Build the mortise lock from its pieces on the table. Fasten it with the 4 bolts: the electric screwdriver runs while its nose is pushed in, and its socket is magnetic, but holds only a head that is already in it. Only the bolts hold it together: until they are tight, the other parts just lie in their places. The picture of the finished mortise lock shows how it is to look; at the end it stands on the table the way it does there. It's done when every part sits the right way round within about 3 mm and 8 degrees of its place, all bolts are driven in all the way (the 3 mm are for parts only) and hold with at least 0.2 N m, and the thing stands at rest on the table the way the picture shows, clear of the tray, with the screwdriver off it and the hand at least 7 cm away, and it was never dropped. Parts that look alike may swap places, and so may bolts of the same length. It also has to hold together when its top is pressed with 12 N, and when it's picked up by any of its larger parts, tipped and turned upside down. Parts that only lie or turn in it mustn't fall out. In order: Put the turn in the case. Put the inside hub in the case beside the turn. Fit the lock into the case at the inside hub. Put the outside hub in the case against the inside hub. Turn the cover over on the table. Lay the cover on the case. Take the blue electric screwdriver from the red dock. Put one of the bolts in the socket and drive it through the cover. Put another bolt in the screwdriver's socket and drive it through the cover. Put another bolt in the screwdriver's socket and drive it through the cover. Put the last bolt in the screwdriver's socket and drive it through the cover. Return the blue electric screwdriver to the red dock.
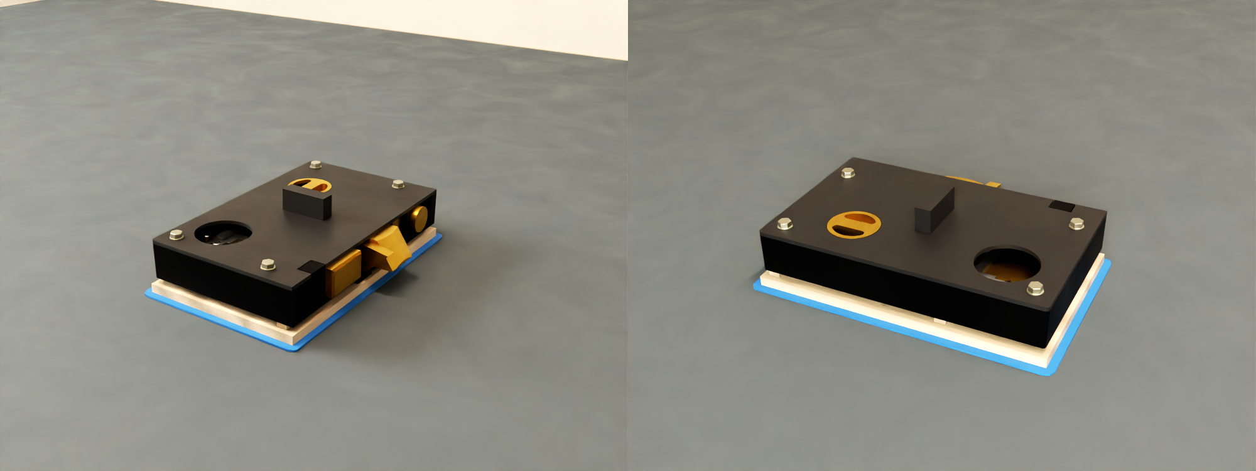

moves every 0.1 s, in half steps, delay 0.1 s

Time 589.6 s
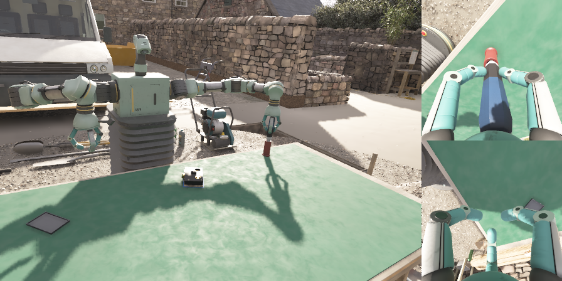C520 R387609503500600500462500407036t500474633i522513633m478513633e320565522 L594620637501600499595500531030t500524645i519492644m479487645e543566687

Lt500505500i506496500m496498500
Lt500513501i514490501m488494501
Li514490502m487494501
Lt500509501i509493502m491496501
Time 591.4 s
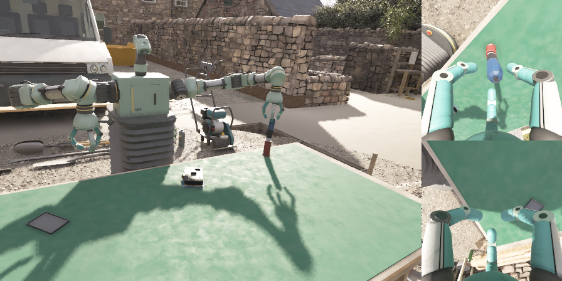C520 R387609503500600500462500407036t500474633i522513633m478513633e320565522 L594597638501600499595500531061t500538646i533481646m466481646e543557683

L496450503
L498474502
hold
hold
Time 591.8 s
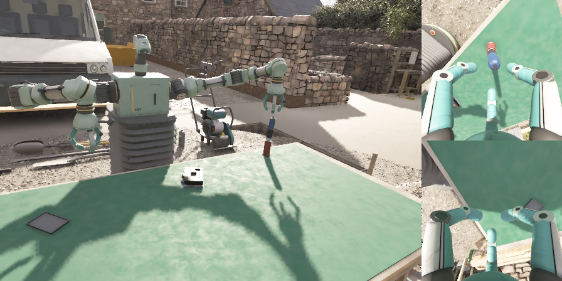C520 R387609503500600500462500407036t500474633i522513633m478513633e320565521 L594589638501600499595500531061t500538646i533481646m466481646e542553682

L496496501
hold
hold
hold
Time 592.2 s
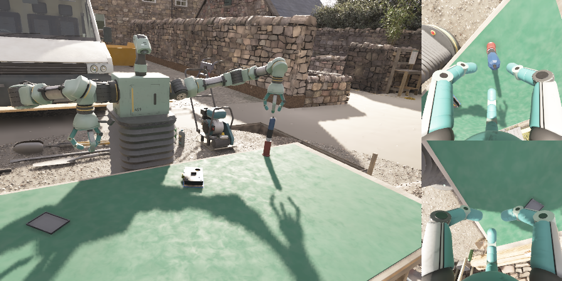C520 R387609503500600500462500407036t500474633i522513633m478513633e320565522 L594589638501600499595500531061t500538646i533481646m466481646e542553681

hold
hold
hold
hold
